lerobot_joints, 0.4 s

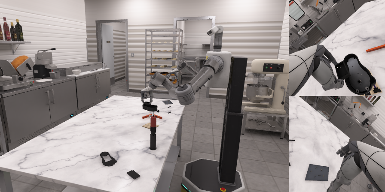R joints -1 47 25 123 54 -91 7, 484 -541 1028, 0 0 -100, 100 6 0, 104, tips 9 -10 133, 25 112 135, 6 113 135, -11 113 131. L joints 29 61 -42 130 36 -73 55, 567 260 980, -2 -1 -100, -98 20 1, 30, tips 13 -18 134, 16 -80 135, 7 -48 68, -11 -47 60. Torso joints 801. Base. Camera 140 1751 1424, 28 -93 -24, -96 -29 0
{"right_j1.pos": -0.9, "right_j2.pos": 47.3, "right_j3.pos": 24.5, "right_j4.pos": 123.4, "right_j5.pos": 53.9, "right_j6.pos": -91.0, "right_j7.pos": 6.8, "right_grip.pos": 100, "right_thumb_x.pos": 8.8, "right_thumb_y.pos": -9.9, "right_thumb_z.pos": 133.1, "right_index_x.pos": 24.9, "right_index_y.pos": 112.3, "right_index_z.pos": 134.9, "right_middle_x.pos": 6.5, "right_middle_y.pos": 112.7, "right_middle_z.pos": 135.3, "right_ring_x.pos": -11.4, "right_ring_y.pos": 113.2, "right_ring_z.pos": 131.3, "left_j1.pos": 28.5, "left_j2.pos": 61.5, "left_j3.pos": -41.7, "left_j4.pos": 129.8, "left_j5.pos": 36.4, "left_j6.pos": -73.0, "left_j7.pos": 54.5, "left_grip.pos": 29, "left_thumb_x.pos": 13.2, "left_thumb_y.pos": -17.7, "left_thumb_z.pos": 133.7, "left_index_x.pos": 16.1, "left_index_y.pos": -80.1, "left_index_z.pos": 135.0, "left_middle_x.pos": 6.6, "left_middle_y.pos": -48.3, "left_middle_z.pos": 68.2, "left_ring_x.pos": -10.9, "left_ring_y.pos": -46.9, "left_ring_z.pos": 60.1, "t1.pos": 800.8, "forward.pos": 0.0, "left.pos": 0.0, "turn_left.pos": 0.0}

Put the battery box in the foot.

{"right_j1.pos": -0.9, "right_j2.pos": 47.3, "right_j3.pos": 24.5, "right_j4.pos": 123.4, "right_j5.pos": 53.9, "right_j6.pos": -91.0, "right_j7.pos": 6.8, "right_grip.pos": 100, "right_thumb_x.pos": 8.8, "right_thumb_y.pos": -9.9, "right_thumb_z.pos": 133.1, "right_index_x.pos": 24.9, "right_index_y.pos": 112.2, "right_index_z.pos": 134.9, "right_middle_x.pos": 6.5, "right_middle_y.pos": 112.7, "right_middle_z.pos": 135.4, "right_ring_x.pos": -11.4, "right_ring_y.pos": 113.1, "right_ring_z.pos": 131.4, "left_j1.pos": 28.2, "left_j2.pos": 58.4, "left_j3.pos": -45.0, "left_j4.pos": 129.5, "left_j5.pos": 32.9, "left_j6.pos": -69.1, "left_j7.pos": 49.5, "left_grip.pos": 15, "left_thumb_x.pos": 12.2, "left_thumb_y.pos": -33.7, "left_thumb_z.pos": 130.8, "left_index_x.pos": 17.6, "left_index_y.pos": -64.5, "left_index_z.pos": 132.1, "left_middle_x.pos": 6.5, "left_middle_y.pos": -47.8, "left_middle_z.pos": 68.6, "left_ring_x.pos": -10.9, "left_ring_y.pos": -46.3, "left_ring_z.pos": 60.2, "t1.pos": 800.9, "forward.pos": 0.0, "left.pos": 0.0, "turn_left.pos": 0.0}
